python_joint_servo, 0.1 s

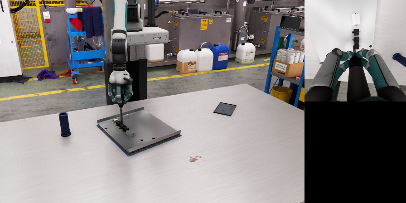R joints 24 46 101 -1 28 111, 573 -227 141, 8 -4 -100, -69 -72 -3, 21, tips 0 -20 146, 17 -8 146, 12 13 146, -8 16 145, -19 -2 145. Torso joints 780. Base. Camera 1704 -528 650, -85 35 -40, 38 93 0
arm.servo_j([0.414, 0.796, 1.756, -0.014, 0.496, 1.931])
arm.gripper.move(0.021)
arm.move_thumb(0.000, -0.020, 0.146)
arm.move_index(0.017, -0.008, 0.146)
arm.move_middle(0.012, 0.013, 0.146)
arm.move_ring(-0.008, 0.016, 0.145)
arm.move_little(-0.019, -0.002, 0.145)
torso.move(0.780)
base.move(0.000, 0.000, 0.000)

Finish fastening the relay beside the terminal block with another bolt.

arm.servo_j([0.413, 0.804, 1.753, -0.013, 0.492, 1.932])
arm.gripper.move(0.018)
arm.move_thumb(0.004, 0.008, 0.127)
arm.move_index(-0.022, 0.008, 0.109)
arm.move_middle(-0.014, -0.016, 0.115)
arm.move_ring(0.009, -0.016, 0.117)
arm.move_little(0.021, 0.003, 0.113)
